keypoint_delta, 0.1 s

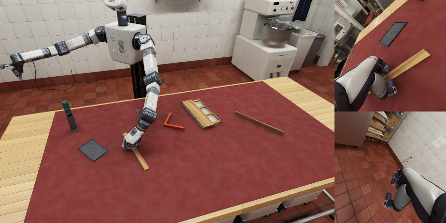R -1187 741 1456, -8 99 7, -78 -10 62, 17, tips 17 24 106, 17 69 108, 6 44 74, -10 40 66, -21 39 60. L -196 839 797, 0 100 0, 86 0 51, 10, tips 17 -29 105, 18 -66 106, 6 -44 65, -10 -40 58, -21 -40 52. Base. Camera 833, 0 59 81, 100 0 0

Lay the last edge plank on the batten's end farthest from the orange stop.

R500500500496500502503501496t500500500m500500500r500500500l499500500 L500502500491499496509499507t501495499i501505499m500499498r500499499l500500500 B500500500
